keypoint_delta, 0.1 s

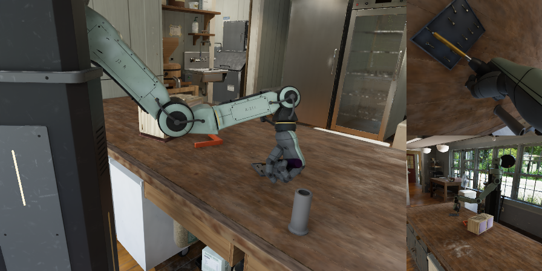R 216 401 743, -57 72 -40, 78 62 -1, 0, tips 44 76 123, 27 48 79, 7 48 78, -13 43 73. Base. Camera 425, 1 32 95, 100 -2 0

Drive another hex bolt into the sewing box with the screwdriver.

R501495496501501500501500500t499502498i501507490m500507491r499509493 B500500500
